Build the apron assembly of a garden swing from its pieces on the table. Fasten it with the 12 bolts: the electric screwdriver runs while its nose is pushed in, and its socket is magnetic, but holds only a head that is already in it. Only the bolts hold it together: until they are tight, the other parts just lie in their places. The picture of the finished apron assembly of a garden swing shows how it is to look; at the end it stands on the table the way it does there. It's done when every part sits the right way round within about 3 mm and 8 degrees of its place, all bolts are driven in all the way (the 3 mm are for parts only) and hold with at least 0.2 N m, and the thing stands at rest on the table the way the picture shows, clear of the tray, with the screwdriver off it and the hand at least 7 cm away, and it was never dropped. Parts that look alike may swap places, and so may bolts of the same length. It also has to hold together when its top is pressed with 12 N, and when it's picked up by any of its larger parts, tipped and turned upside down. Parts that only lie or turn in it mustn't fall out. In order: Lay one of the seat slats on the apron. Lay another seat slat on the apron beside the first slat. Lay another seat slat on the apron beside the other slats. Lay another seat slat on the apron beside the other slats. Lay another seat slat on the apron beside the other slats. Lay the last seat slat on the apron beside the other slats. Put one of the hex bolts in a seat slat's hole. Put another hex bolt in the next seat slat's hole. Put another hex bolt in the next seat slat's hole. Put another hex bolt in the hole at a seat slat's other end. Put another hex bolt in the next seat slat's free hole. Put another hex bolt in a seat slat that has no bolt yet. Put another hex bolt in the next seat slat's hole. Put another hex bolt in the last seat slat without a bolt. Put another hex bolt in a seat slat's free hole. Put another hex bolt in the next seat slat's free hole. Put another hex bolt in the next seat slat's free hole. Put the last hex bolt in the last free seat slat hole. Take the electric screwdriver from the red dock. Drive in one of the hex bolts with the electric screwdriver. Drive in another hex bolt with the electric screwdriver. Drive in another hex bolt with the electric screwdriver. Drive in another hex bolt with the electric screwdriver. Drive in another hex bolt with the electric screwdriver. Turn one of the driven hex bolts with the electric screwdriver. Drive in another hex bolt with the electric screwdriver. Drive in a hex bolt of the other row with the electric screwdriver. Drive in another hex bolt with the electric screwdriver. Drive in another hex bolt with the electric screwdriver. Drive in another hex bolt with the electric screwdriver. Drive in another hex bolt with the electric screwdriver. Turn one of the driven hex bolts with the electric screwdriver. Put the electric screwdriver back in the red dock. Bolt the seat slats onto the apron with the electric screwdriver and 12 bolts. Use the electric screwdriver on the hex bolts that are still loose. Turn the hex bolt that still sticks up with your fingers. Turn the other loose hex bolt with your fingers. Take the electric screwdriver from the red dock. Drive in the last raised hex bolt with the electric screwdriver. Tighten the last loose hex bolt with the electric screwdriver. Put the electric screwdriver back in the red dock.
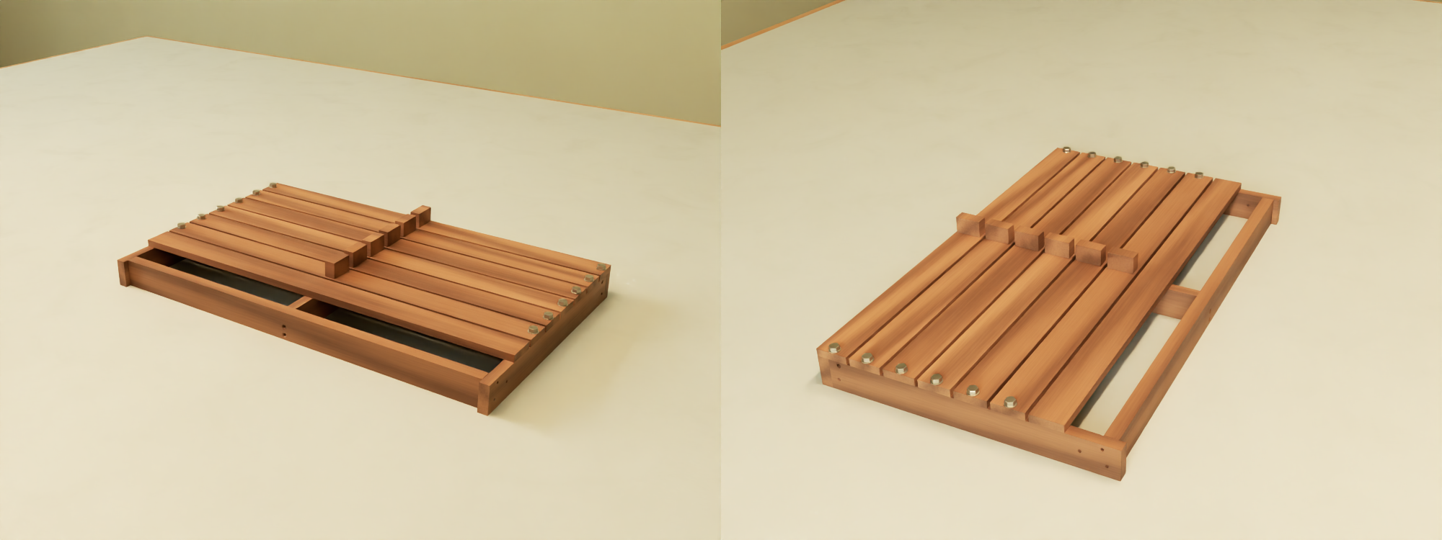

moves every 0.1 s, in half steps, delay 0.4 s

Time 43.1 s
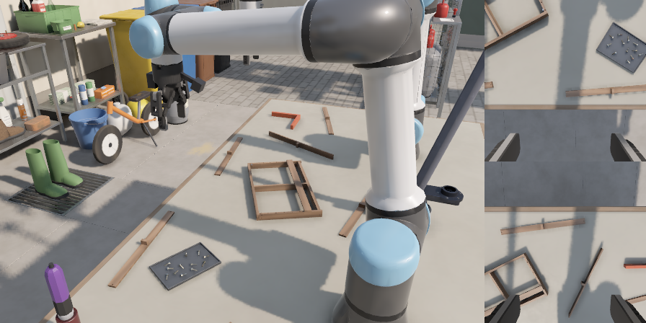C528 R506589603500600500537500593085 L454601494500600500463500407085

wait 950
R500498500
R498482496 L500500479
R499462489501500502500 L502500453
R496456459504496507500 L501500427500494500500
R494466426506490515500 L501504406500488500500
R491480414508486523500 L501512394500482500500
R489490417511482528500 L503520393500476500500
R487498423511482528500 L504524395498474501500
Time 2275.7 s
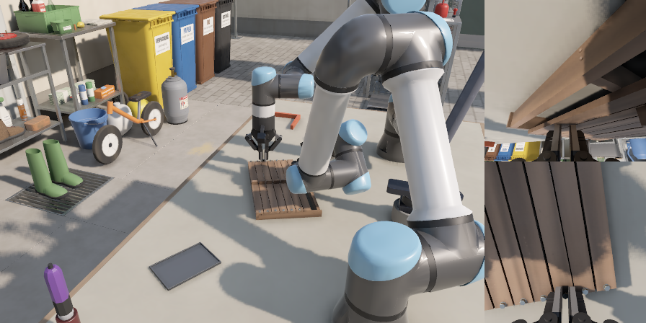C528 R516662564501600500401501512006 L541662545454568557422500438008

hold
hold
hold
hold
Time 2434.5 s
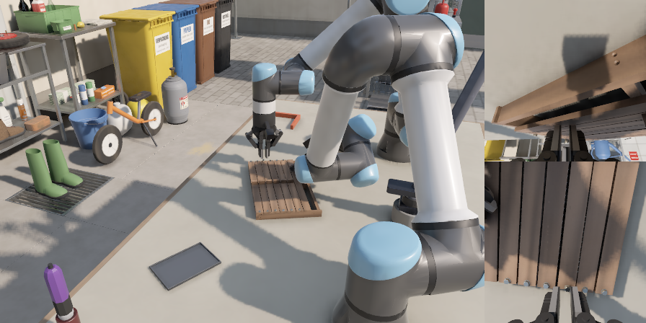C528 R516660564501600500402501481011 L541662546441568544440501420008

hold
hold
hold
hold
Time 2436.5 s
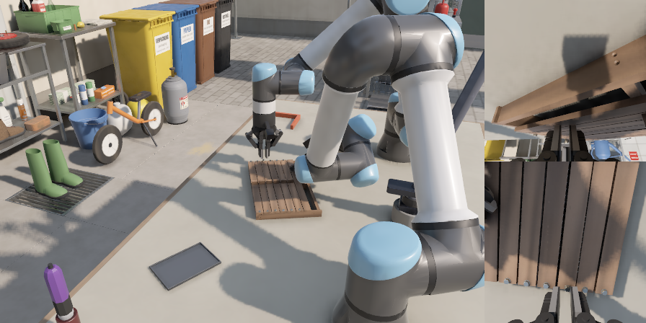C528 R516660564501600500402501481011 L541662546441568544440501420008

hold
hold
hold
hold
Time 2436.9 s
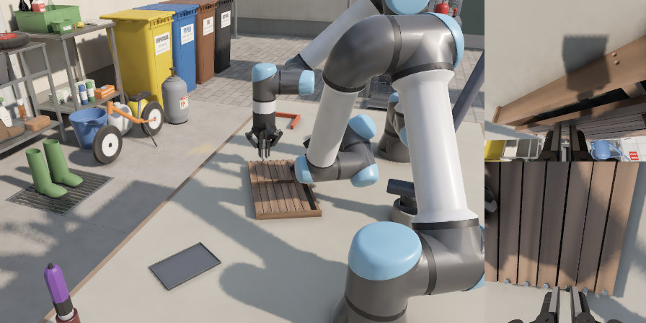C528 R516660564501600500402501481011 L541662546441568544440501420008

hold
hold
hold
hold
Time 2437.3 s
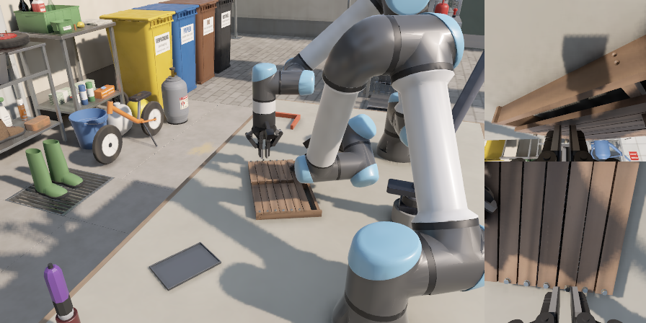C528 R516660564501600500402501481011 L541662546441568544440501420008

hold
hold
hold
hold
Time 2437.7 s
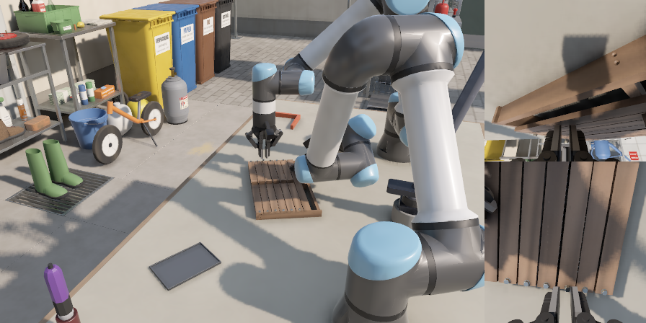C528 R516660564501600500402501481011 L541662546441568544440501420008

hold
hold
hold
hold
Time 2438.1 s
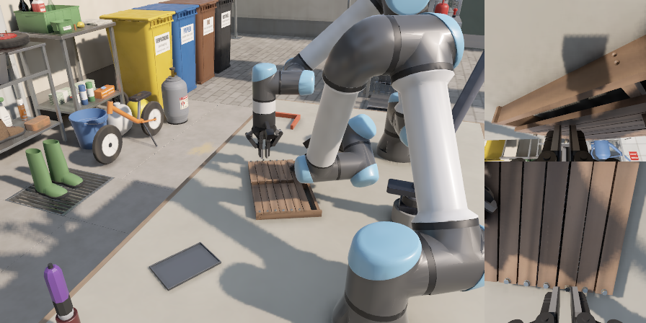C528 R516660564501600500402501481011 L541662546441568544440501420008

hold
hold
hold
hold
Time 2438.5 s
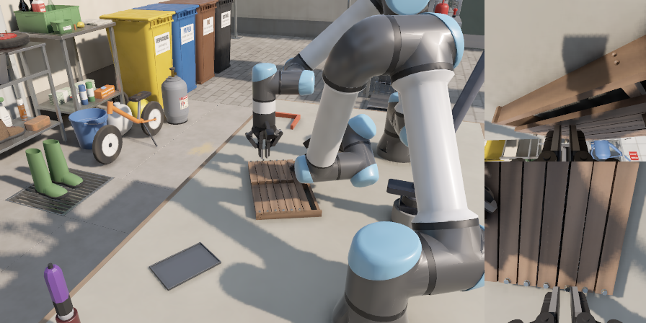C528 R516660564501600500402501481011 L541662546441568544440501420008

hold
hold
hold
hold
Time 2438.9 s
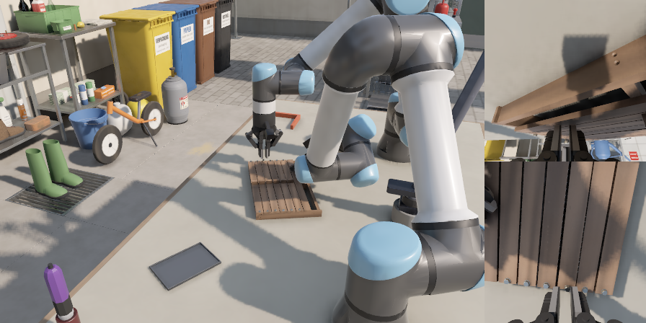C528 R516660564501600500402501481011 L541662546441568544440501420008

hold
hold
hold
hold
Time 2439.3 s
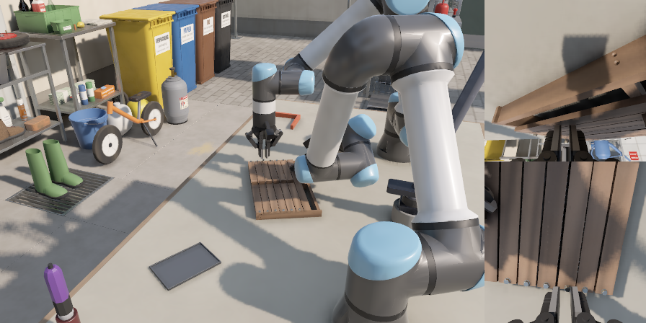C528 R516660564501600500402501481011 L541662546441568544440501420008

hold
hold
hold
hold
